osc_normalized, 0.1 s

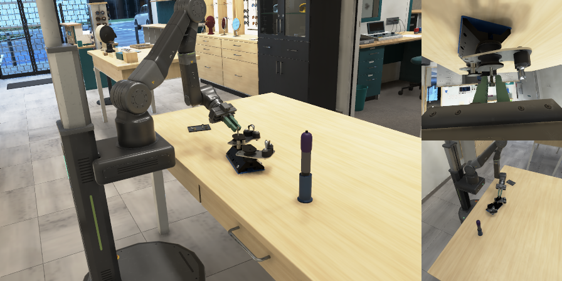R 454 -89 120, 18 -85 -50, 98 21 0, 13. Base. Camera -254 -1373 619, 39 85 -35, 90 -44 -7

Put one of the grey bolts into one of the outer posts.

[-0.002, 0.005, -0.004, 0.000, 0.000, 0.000, 1.00, 0.000, 0.000, 0.000]
